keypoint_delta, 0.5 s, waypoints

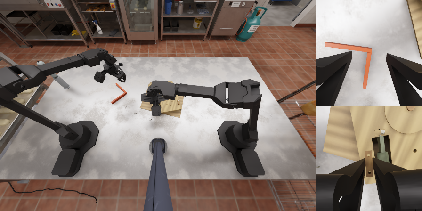R -22 566 347, -4 98 19, 100 2 9, 8. L -240 510 489, 11 99 13, 77 0 -64, 46. Head 0 60. Camera 1412, 0 87 50, 100 0 0

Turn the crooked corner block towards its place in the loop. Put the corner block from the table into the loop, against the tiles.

R493521487506498513489497516 L500500500
